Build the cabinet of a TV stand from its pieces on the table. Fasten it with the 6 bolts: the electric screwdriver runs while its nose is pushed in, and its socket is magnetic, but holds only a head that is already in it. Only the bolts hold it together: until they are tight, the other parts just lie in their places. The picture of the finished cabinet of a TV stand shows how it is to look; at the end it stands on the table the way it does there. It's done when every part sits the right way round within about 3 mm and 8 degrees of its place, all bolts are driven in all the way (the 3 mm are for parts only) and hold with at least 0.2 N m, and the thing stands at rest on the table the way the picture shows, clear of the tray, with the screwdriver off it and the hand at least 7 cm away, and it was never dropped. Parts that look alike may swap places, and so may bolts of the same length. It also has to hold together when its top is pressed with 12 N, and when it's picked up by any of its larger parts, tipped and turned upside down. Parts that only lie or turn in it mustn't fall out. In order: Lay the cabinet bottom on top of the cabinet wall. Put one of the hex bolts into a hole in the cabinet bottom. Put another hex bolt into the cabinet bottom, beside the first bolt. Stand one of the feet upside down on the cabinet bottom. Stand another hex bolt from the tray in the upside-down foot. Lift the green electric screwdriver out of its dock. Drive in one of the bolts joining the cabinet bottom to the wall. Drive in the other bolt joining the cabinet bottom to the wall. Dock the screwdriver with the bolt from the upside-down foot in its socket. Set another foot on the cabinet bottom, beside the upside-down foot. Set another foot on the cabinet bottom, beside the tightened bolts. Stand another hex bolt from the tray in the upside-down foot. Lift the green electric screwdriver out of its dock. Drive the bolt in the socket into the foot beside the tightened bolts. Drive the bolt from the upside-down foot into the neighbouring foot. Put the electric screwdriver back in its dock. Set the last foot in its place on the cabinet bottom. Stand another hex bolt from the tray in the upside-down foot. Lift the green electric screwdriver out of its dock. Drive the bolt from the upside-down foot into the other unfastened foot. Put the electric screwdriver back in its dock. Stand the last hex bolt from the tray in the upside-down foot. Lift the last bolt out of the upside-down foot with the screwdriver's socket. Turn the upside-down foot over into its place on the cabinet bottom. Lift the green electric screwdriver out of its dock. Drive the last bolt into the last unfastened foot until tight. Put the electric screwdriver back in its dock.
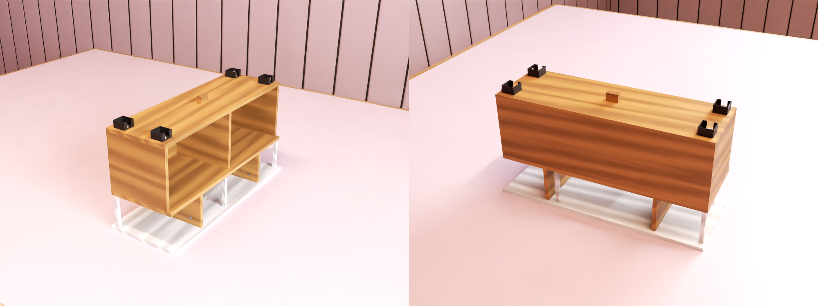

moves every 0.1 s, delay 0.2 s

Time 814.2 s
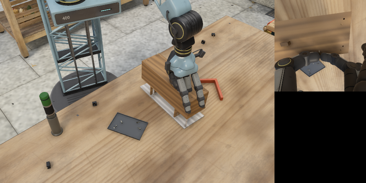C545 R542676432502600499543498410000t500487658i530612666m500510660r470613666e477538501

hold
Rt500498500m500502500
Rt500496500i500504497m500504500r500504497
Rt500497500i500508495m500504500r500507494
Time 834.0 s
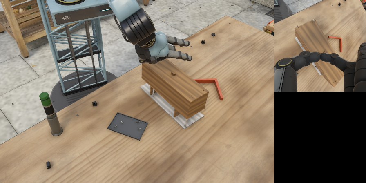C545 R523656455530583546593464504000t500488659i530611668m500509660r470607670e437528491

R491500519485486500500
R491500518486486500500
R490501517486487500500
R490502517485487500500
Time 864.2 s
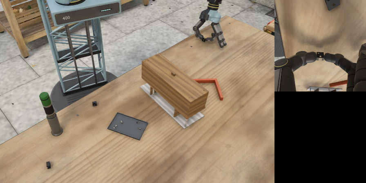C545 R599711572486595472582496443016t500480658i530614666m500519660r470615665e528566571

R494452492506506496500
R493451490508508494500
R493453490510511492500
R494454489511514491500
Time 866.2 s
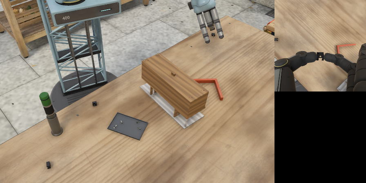C545 R587658516550586490480500402016t500480658i530614666m500519660r470615665e475516543

R473500477495518491500
R474499480495517492500e503496535
R473500480494517492500e504498531
R469501480492519492500
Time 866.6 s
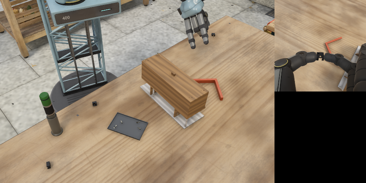C545 R577658505556578472456500410016t500480658i530614666m500519660r470615665e474513555

R464501481491520492500e508502533
R461502483490521491500
R458503482489522492500
R459504484487521493500
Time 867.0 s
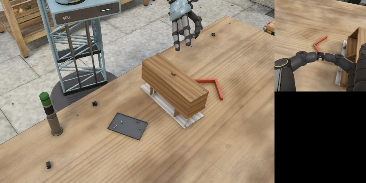C545 R565658498555569453436498423016t500480658i530614666m500519660r470615665e475512563

R461504485486520493500
R461505484486520494500
R460506483486519495500e534524523
R459508483486517496500
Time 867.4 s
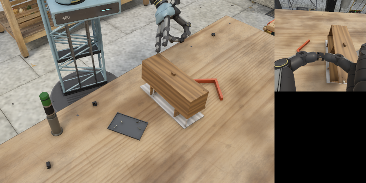C545 R546659489543551426415495448016t500480658i530614666m500519660r470615665e484517573

R461512481487514497500
R466518479490511498500
R475523480492508499500
R484526483495505499500
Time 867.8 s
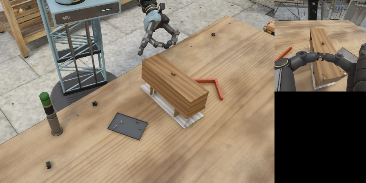C545 R530663481529536411406492466016t500480658i530614666m500519660r470615665e498528577

R491526488497503500500e532533497
R495521493
R498514497
R499507499
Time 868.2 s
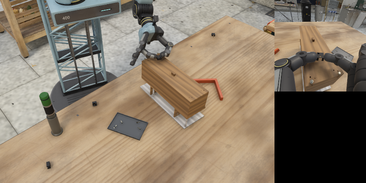C545 R525673476524531408405491472016t500480658i530614666m500519660r470615665e511541575

hold
hold
hold
hold
hold
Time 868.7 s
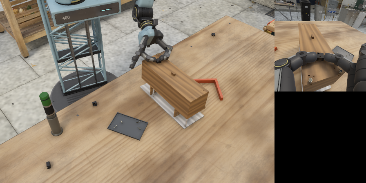C545 R525674475524531408404491472016t500480658i530614666m500519660r470615665e512543575

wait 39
Rm500499500
hold
hold
hold
hold
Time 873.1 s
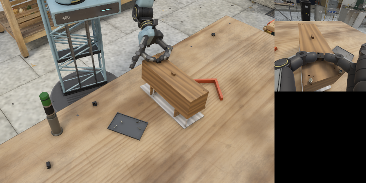C545 R525674475524531408405491472016t500480658i530614666m500519660r470615665e512543575

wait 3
R500502500
hold
R499502500
Ri500503498
Rt500499500i500501500m500499500
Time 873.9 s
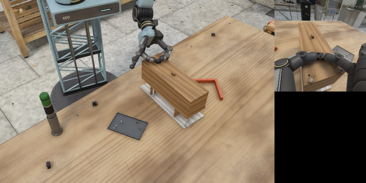C545 R525675475524531408404491472016t500480658i530614666m500519660r470615665e513543575

R500500500m500501500
hold
Rt500498500i500498501m500502500
Ri500497502m500502500
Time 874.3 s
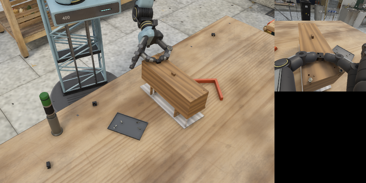C545 R524675475524532408404491472017t500479658i530614666m500520660r470615665e513543574

Rt500495500i500497502m500503500
Rt500495500
Rt500495500i500499501
hold
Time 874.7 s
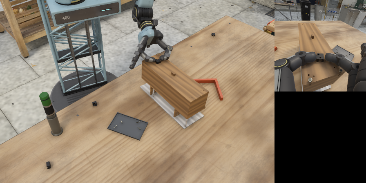C545 R524675475524532408404491472022t500477657i530611668m500522660r470615665e513543574

Rt500497501
R499499501
R499497502
R499495503i500501500
R499495503t500501500i500505497r500502498
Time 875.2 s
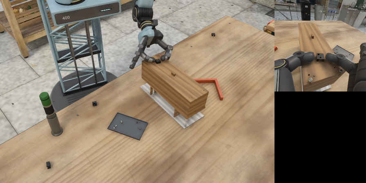C545 R524675476524532408405491472027t500473658i530611668m500523660r470615665e512543575

Ri500509493r500506495
Rr500507494
Ri500509493r500507494
Ri500506494
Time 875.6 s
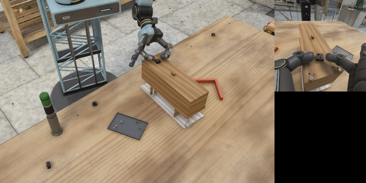C545 R524673477524532408405491472027t500473658i530616664m500523660r470618662e511541575

Rr500503498
Ri500503497
Ri500503497
Ri500503497
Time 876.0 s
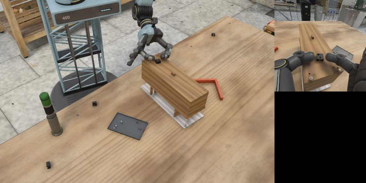C545 R524673477524531408404491472026t500474658i530620661m500523660r470624657e511542575

Ri500503497
Ri500503497
Ri500503497
Ri500503497
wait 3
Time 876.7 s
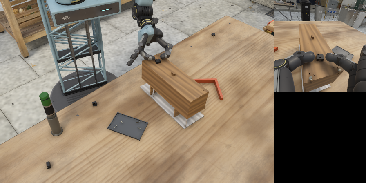C545 R524673477524531408405491472026t500474658i530616665m500523660r470624657e511542575

Ri500506495
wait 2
Ri500505496
Ri500505496
Ri500505496
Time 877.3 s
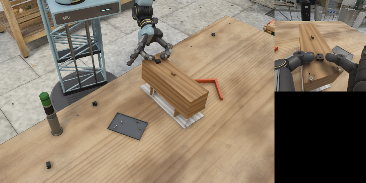C545 R524673477524531408404491472026t500474658i530619662m500523660r470624657e511542575

Ri500504496
Ri500503497
hold
hold
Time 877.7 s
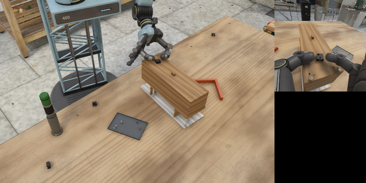C545 R524673477524531408404491472026t500474658i530623659m500523660r470624657e511542575

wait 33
R499499500
R499496502501500500500
R499493503504500501500
R499493502508500502500
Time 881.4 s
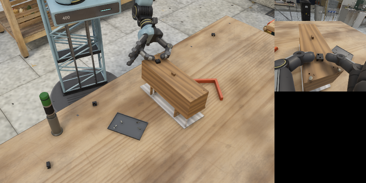C545 R524673477524532408405491472026t500474658i530624657m500523660r470624657e510541575

R499494500512500503500
R500495499515500504500e464466489
R500494498516500505500
R500494498517500506500
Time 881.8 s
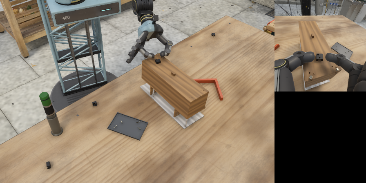C545 R524671478523546414405492471026t500474658i530624657m500523660r470624657e499529572

R500495497517500506500t500502500m500498500
R500496497517500505500t500501499i500499501m500498499
R501497497516499505500t500501499i500496504r500498502
R500498496516500505500t500501499i500494505m500498499r500497503
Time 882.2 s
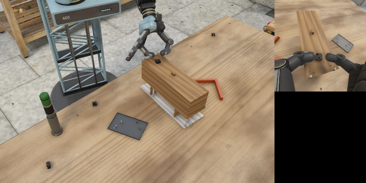C545 R524669477518566427405491469024t500475658i530624657m500522660r470624657e486519568

R500498497515500505500t500501500r500496503
R500498498512500504500i500498502r500497503
R500499499507500502500i500497502e504502511
R500500499504500501500t500501500m500499500r500496503
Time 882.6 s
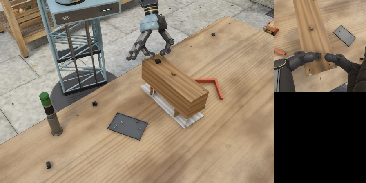C545 R523669476514580442406492467022t500475657i530619662m500521659r470620661e483517572

R500500498504500501500i500498501r500498502e501500499
R502501499504499501500t500501500i500508493m500501501r500505495
R502503499504499501500m500501501r500507494
R499503497504500501500
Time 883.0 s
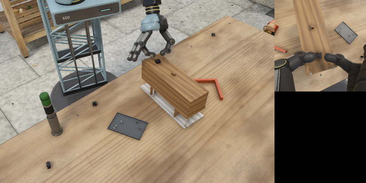C545 R524669476513583446406493466021t500476658i530618662m500520659r470619662e483517571

R499499498504500501500i500503498
R501497500504500501500
R500498499505500501500
R500499498506500502500
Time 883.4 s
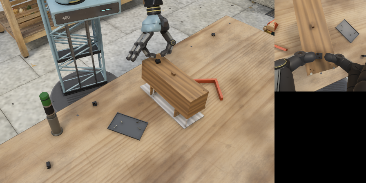C545 R524669475512586450406493466021t500476658i530626656m500521660r470625657e476513559

R500500498506500502500
R500500498507500502500
R500501499507499502500
R500500498508499502500
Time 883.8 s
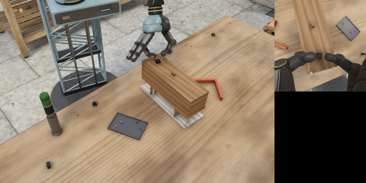C545 R524669475509590457406493465021t500476658i530625657m500521660r470625657e469511548

R500501499508500502500
R501501498509500502500
R501501498510500503500
R500501498511500503500
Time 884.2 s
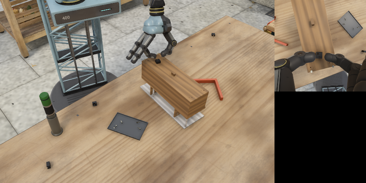C545 R525669475506594467407494464021t500476658i530625657m500521660r470625657e463512537

R500501498512500503500
R501502498514500504500
R501503497515500504500
R501505497513499504500
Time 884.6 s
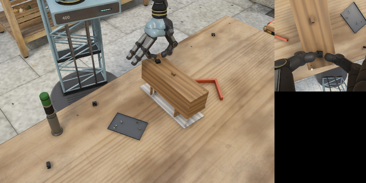C545 R525670474502599483407495464021t500476658i530625657m500521660r470625657e459514525

R500507498510499503500
R500509499507500502500
R499509499e498508485
R499506500
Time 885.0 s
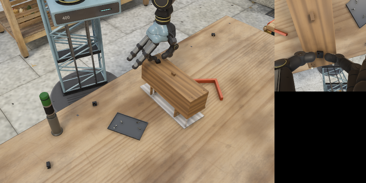C545 R525672474497600498407496462021t500476658i530625657m500521660r470625657e458519515

hold
hold
hold
hold
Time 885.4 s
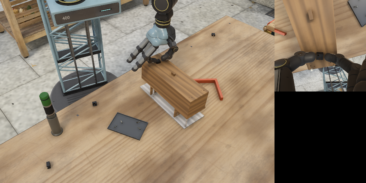C545 R525674474497600498407497463021t500476658i530625657m500521660r470625657e458520513

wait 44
R500501500500501500500e497501496
R500502499
R499503499e496503492
R499504500
R499504501e496503492
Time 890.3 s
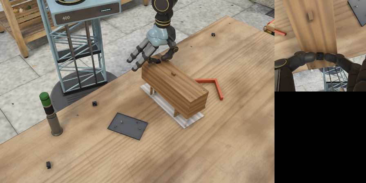C545 R525675473497600498407497464021t500476658i530625657m500521660r470625657e457521511

R500504500
R500503500e495503492
R500503500
Re495503492
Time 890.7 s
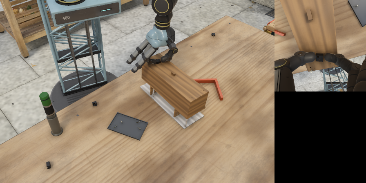C545 R525676474497600498407497463021t500476658i530625657m500521660r470625657e456522508

R500502500e495503492
R500501500e494502492
hold
R500500500e502499502
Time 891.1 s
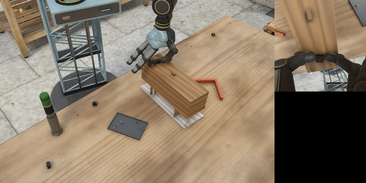C545 R525677474497600498407497463021t500476657i530625657m500521660r470625657e454523505

hold
hold
hold
hold
